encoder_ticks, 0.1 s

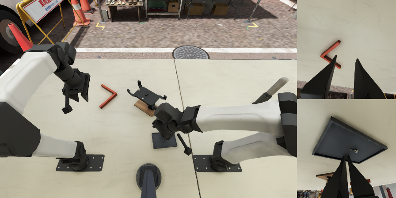R joints 64 -15 145 21 96 10, 184 -71 17, 31 39 -87, -78 62 0, 7. L joints -1 -13 107 72 89 -1, 288 304 159, 25 -1 -97, 0 100 -1, 40. Camera -85 0 639, 62 0 -78, 0 -100 0
2772,1874,3692,2291,3140,2167,7,2033,1899,3262,2865,3064,2035,40

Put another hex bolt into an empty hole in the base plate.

2772,1875,3692,2291,3140,2167,0,2033,1899,3262,2865,3064,2035,40
